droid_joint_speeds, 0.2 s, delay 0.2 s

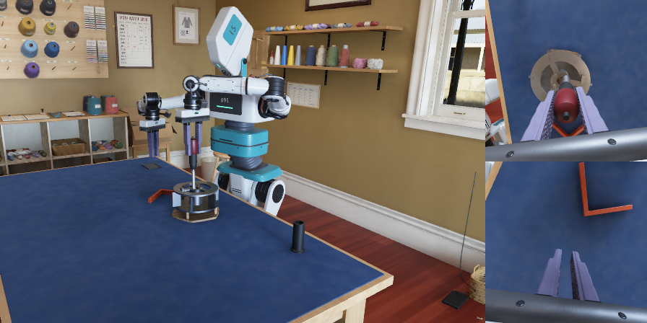R joints 71 54 -64 120 -95 104 -37, 389 -230 168, 0 1 -100, 98 18 0, 17. L joints 112 31 -102 88 109 -91 139, 490 149 265, 0 1 -100, 99 -12 0, 36. Torso joints 347. Base. Camera 1505 1232 622, -75 -61 -26, -64 77 3

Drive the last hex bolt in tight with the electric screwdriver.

[0.00, 0.00, 0.00, 0.00, 0.00, 0.00, 0.00, 0.87, 0.00, 0.00, 0.00, 0.00, 0.00, 0.00, 0.00, 1.00, 0.000, 0.000, 0.000, 0.00]
